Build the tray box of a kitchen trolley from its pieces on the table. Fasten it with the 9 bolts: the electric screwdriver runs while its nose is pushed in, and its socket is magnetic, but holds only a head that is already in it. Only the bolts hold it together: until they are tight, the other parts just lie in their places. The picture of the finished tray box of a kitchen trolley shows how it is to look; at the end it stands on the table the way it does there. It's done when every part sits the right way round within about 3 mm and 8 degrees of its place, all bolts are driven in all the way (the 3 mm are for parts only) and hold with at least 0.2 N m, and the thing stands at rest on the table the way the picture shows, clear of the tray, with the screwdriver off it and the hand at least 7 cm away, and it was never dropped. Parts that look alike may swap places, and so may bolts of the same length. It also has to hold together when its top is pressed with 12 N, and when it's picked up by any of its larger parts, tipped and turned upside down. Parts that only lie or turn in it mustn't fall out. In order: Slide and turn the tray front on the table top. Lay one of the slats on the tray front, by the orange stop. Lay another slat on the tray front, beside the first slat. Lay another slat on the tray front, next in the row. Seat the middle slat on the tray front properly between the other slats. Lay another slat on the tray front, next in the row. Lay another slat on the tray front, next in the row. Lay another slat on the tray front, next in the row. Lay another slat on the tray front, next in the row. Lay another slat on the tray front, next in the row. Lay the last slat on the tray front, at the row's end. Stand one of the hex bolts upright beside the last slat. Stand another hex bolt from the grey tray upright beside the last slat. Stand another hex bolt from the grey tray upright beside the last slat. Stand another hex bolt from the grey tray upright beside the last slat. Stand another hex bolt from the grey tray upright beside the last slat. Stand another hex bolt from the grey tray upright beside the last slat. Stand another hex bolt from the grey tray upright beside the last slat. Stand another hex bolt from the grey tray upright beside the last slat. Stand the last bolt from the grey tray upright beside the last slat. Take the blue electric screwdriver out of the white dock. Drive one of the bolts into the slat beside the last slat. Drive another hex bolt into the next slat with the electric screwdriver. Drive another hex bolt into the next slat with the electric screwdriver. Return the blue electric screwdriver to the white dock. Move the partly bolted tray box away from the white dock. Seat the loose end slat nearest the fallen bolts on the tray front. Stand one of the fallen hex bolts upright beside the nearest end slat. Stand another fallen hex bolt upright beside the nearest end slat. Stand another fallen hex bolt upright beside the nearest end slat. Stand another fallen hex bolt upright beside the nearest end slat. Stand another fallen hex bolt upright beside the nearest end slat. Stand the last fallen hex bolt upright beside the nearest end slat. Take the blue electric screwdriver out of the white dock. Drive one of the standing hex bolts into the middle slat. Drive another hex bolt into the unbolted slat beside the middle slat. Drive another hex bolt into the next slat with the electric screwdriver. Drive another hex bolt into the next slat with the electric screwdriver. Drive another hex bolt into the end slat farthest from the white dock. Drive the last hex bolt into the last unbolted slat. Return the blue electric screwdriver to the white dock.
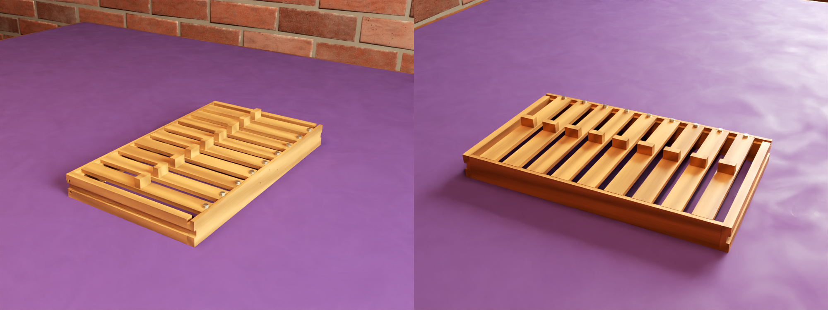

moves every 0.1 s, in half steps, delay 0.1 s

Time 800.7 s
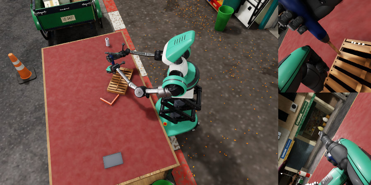C555 R424840577465483408406513533000t567594580i521547583m505542580r489538573l471546576e547865613 L430880568500600500565500424000t521456581i517452625m507457574r490460566l478461559e501845488

R476506542471500482500
R481502534476500486500
R488496523485500490500r500500496 L500498500
R494486513
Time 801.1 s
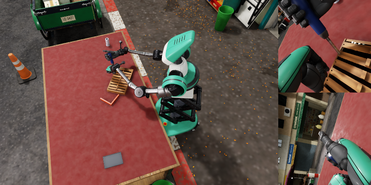C555 R419841585463470412409530528000t567594580i521546583m505542580r489538573l471546576e543862612 L430880568500600500565500424000t521456581i517452625m507457574r490460566l478461559e501845488

R501476506
R511474498501502502500
R524476493508502507500 L503500501
R535480489518500511500m500501494r500500496 L506500506
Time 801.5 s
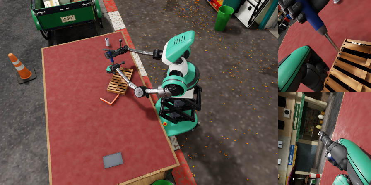C555 R420836586463470412409529529000t567594580i521546583m505542580r489538573l471545576e543861614 L430879568500600500565500424000t521456581i517452625m507457574r490460566l478461559e501845488

R548482486525500516500 L516500516
R557486483529500518500 L528500528
R560488484532500519500e545512530 L534500536
R555490484530500520500 L536498539
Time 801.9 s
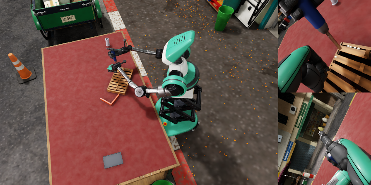C555 R433833582465485408406510534000t567594580i521546583m505541579r488538573l471545576e553865620 L435880573500600500565500424000t521456581i517452625m507457574r490460566l478461559e502847490

R545496486522498515500 L531500530
R533502490515498510500 L520500519
R519504493510498506500 L510498510
R510504497
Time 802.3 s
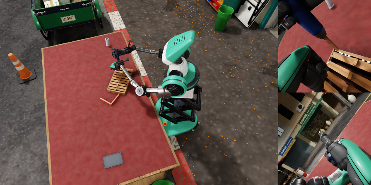C555 R440834580466493406406498534000t567594580i521546583m505541579r488538573l471545576e558866623 L439880578500600500565500424000t521456581i517452625m507457574r490460566l478461559e503847492

R504500500
R503500501500500500500
R500498500
hold
